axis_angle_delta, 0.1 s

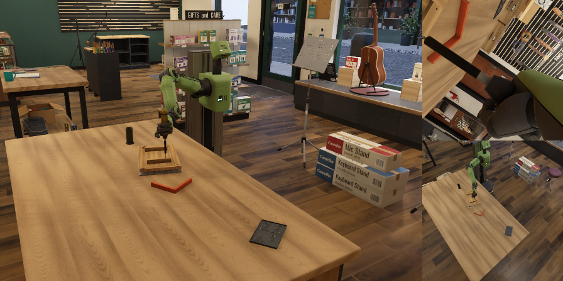R 611 -691 196, 20 -98 -4, 98 20 -3, 0, tips 35 64 103, 20 37 69, 6 36 68, -9 33 62. Base. Camera 2139 -1294 750, -81 48 -34, 51 86 1

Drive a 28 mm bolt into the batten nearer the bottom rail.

position: -0.2 -0.1 0.0; rotation: 0.96 -0.16 0.21 0.3; thumb: -0.1 0.2 -0.1; index: 0.1 1.0 -1.2; middle: -0.1 0.8 -1.0; ring: -0.1 0.8 -0.7
